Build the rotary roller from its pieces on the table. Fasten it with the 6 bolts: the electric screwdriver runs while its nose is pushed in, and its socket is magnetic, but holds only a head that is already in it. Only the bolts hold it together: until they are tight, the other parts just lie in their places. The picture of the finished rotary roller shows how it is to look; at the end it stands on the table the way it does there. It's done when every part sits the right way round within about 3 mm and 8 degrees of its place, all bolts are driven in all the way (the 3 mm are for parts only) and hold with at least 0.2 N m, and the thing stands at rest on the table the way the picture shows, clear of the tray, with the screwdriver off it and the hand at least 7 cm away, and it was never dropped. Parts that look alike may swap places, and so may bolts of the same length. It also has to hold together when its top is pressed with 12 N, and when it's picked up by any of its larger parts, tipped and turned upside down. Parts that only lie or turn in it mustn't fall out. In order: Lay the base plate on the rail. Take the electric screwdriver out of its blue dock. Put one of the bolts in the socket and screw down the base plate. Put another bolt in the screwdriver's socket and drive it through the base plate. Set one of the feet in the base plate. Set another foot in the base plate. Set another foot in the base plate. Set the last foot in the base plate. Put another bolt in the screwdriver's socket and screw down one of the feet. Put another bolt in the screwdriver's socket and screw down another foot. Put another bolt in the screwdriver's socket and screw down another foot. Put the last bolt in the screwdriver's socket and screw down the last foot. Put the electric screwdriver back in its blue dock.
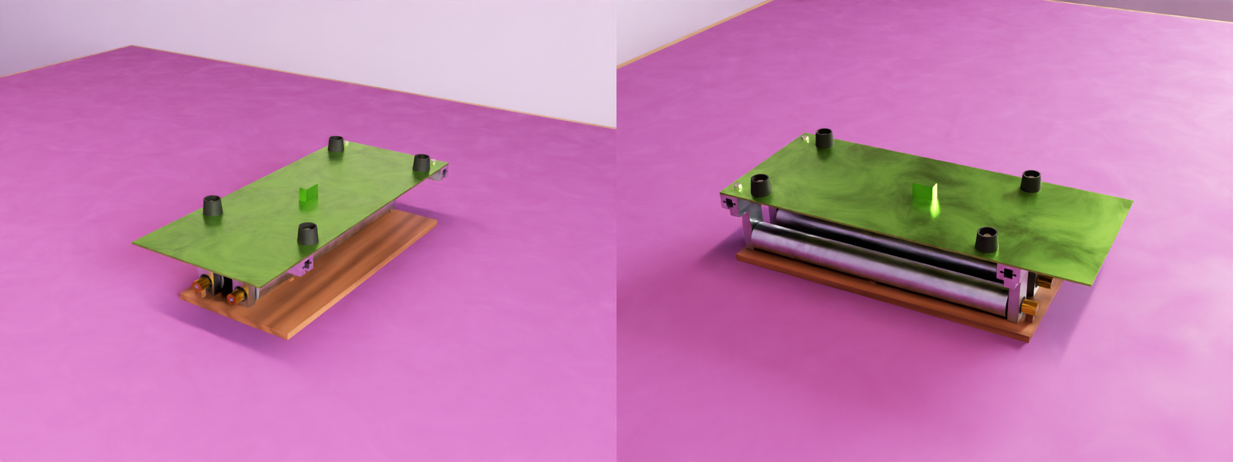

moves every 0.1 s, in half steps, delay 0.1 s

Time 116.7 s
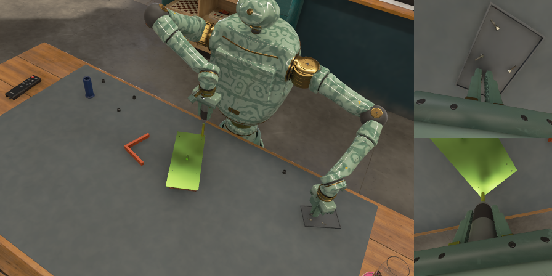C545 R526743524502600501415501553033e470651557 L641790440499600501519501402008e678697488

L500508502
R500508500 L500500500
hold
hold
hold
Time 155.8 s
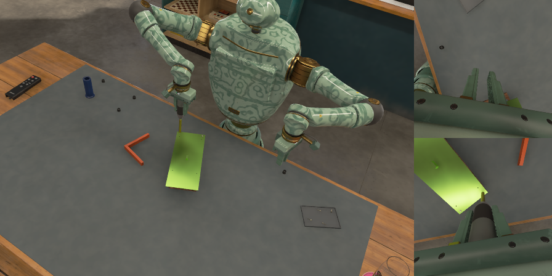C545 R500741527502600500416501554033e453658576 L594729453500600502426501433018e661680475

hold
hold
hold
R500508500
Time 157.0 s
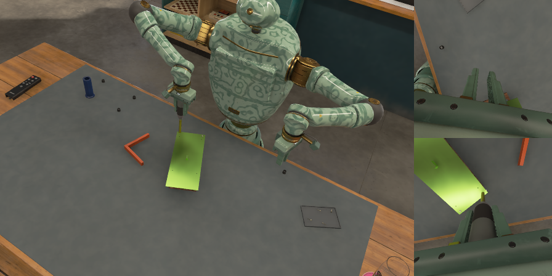C545 R500742527501600500416501554033e452658576 L594729453500600502426501433018e661680475

R500506502
hold
R500508502
hold
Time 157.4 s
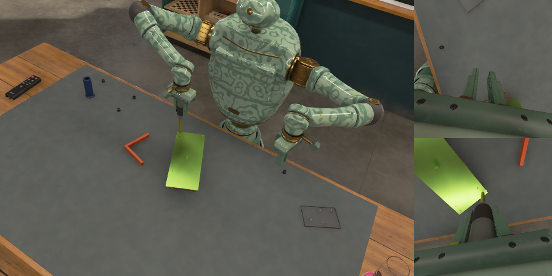C545 R500742527502600500416501554033e452658576 L594729453500600502426501433018e661680475

hold
hold
hold
hold
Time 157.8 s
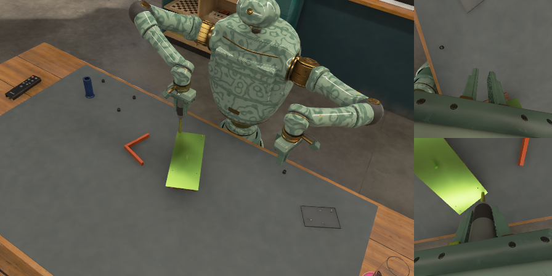C545 R500742527501600500416501554033e452658576 L594729453500600502426501433018e661680475

hold
hold
hold
R500508500
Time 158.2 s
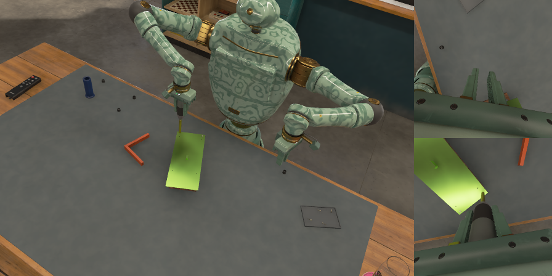C545 R500742527501600500416501554033e452658576 L594729453500600502426501433018e661680475

hold
hold
hold
hold
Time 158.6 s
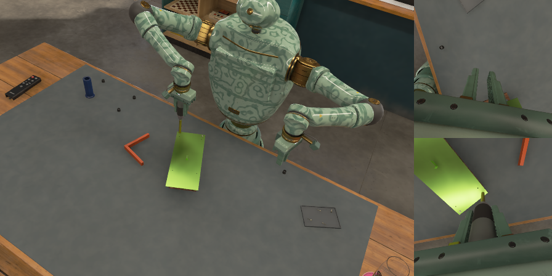C545 R500742526501600500416501554033e453658576 L594729453500600502426501433018e661680475

hold
hold
hold
R500508502
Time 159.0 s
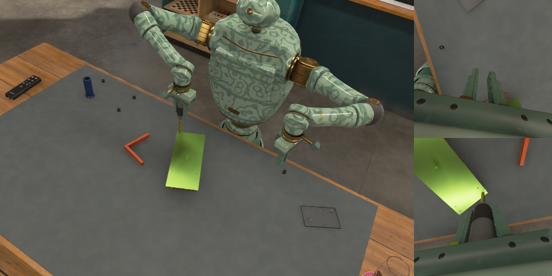C545 R500743526501600500416501554033e453658575 L594729453500600502426501433018e661680475

hold
hold
hold
hold
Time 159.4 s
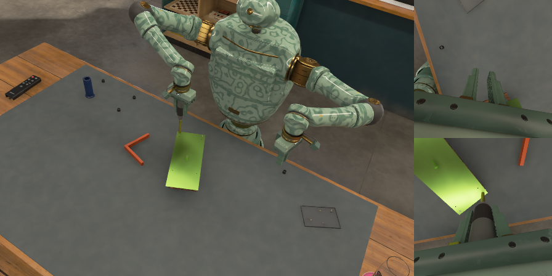C545 R500743527501600500416501554033e452658576 L594729453500600502426501433018e661680475

hold
hold
hold
hold
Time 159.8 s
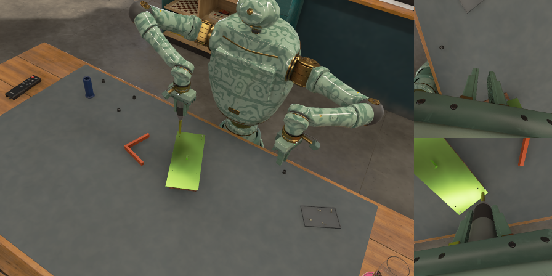C545 R500743527501600500415501553033e452658576 L594729453500600502426501433018e661680475

hold
hold
hold
hold
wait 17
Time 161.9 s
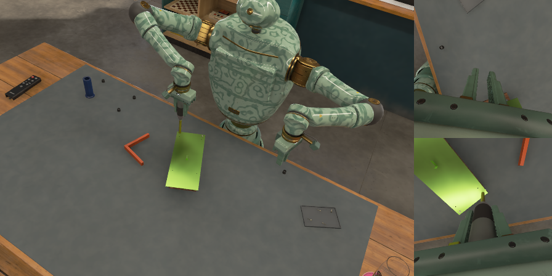C545 R500743527501600500416501554033e452658576 L594729453500600502426501433018e661680475

hold
hold
hold
hold
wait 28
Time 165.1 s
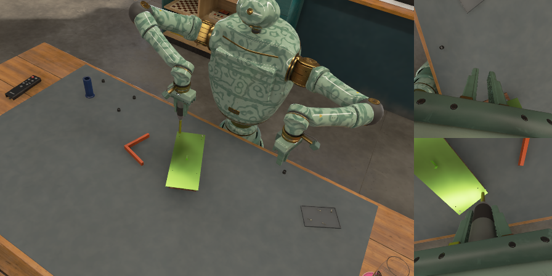C545 R500743527501600500416501554033e452658576 L594729453500600502426501433018e661680475

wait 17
R500504500
R502498500
R502492500
R502492500
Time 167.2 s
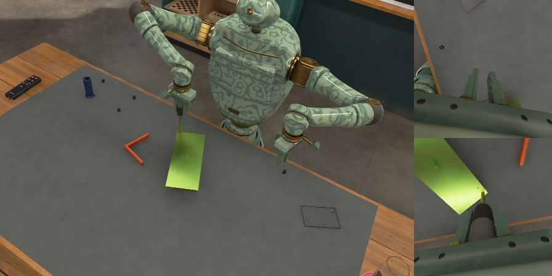C545 R500742526501600500416501554033e453658576 L594729453500600502426501433018e661680475

R502492500 L494508513500506500514
R502488500 L480522533498518500500
R500484502 L469538552498530500500
R500484502 L463548563500538500500
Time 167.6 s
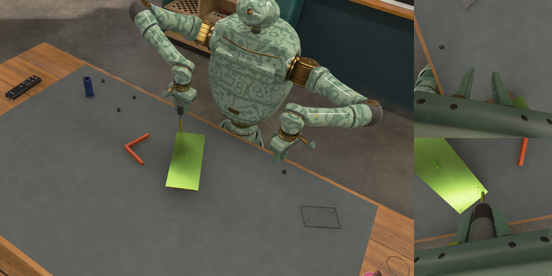C545 R501741526501600501416501554033e453657576 L591733457501600501420501440032e660681474

R500480502 L458556570500542500500
R500474500 L456558574500542500500
R488468500 L455558576502542500500
R471462503495500503500 L456558574502544502500
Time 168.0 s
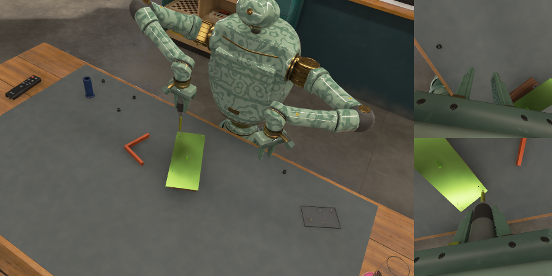C545 R500736527502600500416501554033e453655578 L582744471502600500406502466032e654685471

R447464504491500505500 L458556570500542502500
R426470504489500508500 L462552571500540502500
R411476502486500510500 L467546564500534500500
R404476503484500512500 L474538550500528500500
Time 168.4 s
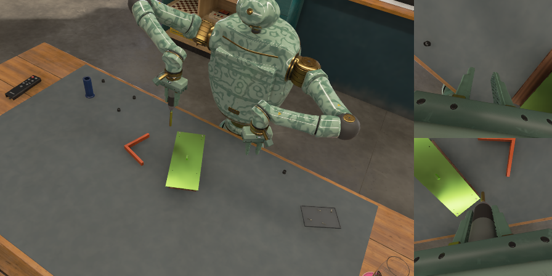C545 R488730527498600494416501554033e450655588 L573756485501600500400501495032e642691466

R406476505484500512500 L483524530500518500500
R406476505484500510500 L493510515
R410476506484500510500 L499502504
R414478508486502510500
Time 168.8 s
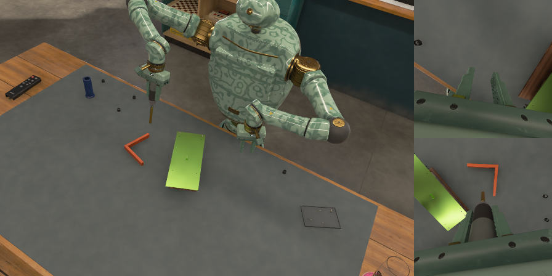C545 R468725528491598482415502553033e445660603 L570760491502600500400502506032e635695465

R426480508488502510500
R444484505491500509500
R465488502493500505500
R486494502
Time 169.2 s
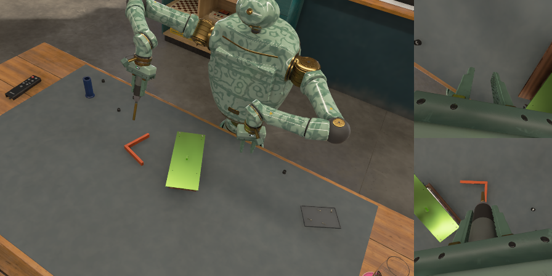C545 R454722529486596474415502553033e444666614 L570760491502600500400502506032e635695465

hold
R502498500500500502500
hold
hold
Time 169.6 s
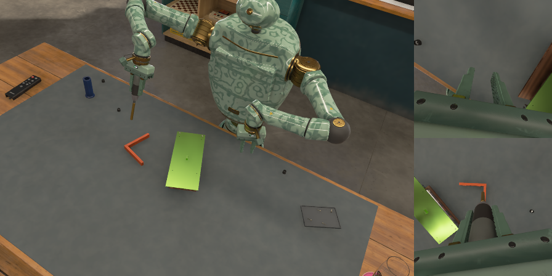C545 R453722529485595474416501554033e444667615 L570760491502600500400502506032e635695465

hold
B500498500
B499495500
B499491500
B498487500
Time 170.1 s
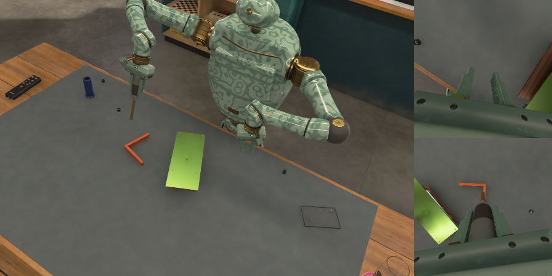C545 R453722529485595474416501554033e443667615 L569760491502600500400502506032e634695465

B497482500
B497478501
B497474501
B496470501
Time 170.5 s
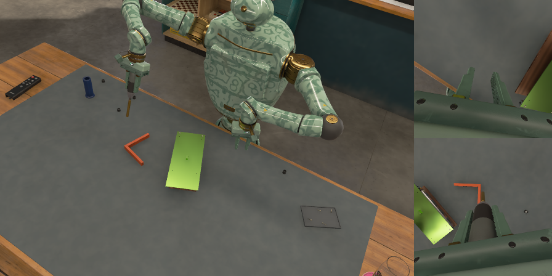C545 R447722534485595474416501554033e437667620 L564760496502600500400502505032e629695470

B495466500
B494462500
B494459501
B494456501
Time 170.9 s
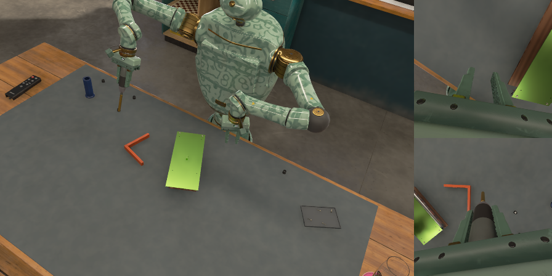C545 R436722543485595474415501553033e427667628 L553760505502600500400502505032e618695479

B494453501
B493450501
B492448501
B492446501
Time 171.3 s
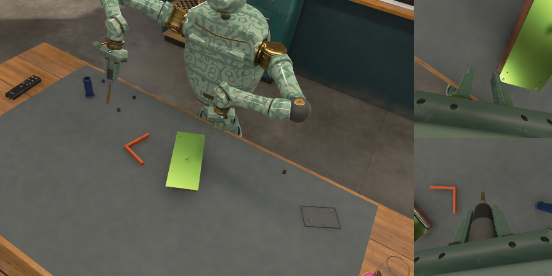C545 R422722554485595474415501553033e412667640 L538760517502600500400502505032e604695491

B492444501
B492442501
B492441501
B492440501
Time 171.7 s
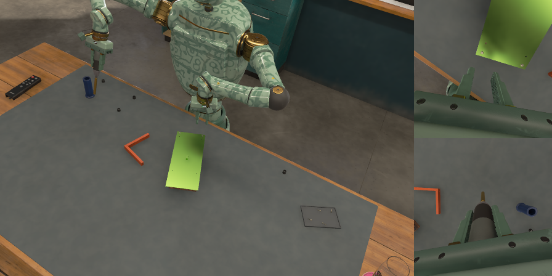C545 R404722569485595474415501553033e393667655 L520760532502600500400502505032e586695506

B492440501
B491440501
B491440501
B492440501
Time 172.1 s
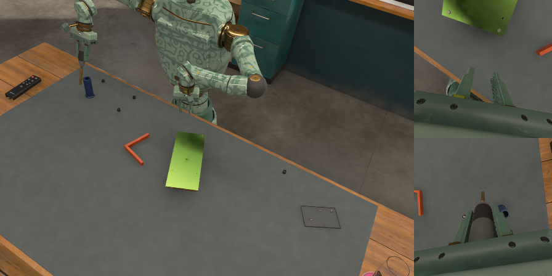C545 R384722584485595474415501553033e374667670 L501760547502600500400502504032e567695522

B492441500
B492443501
B492443501
B492445501
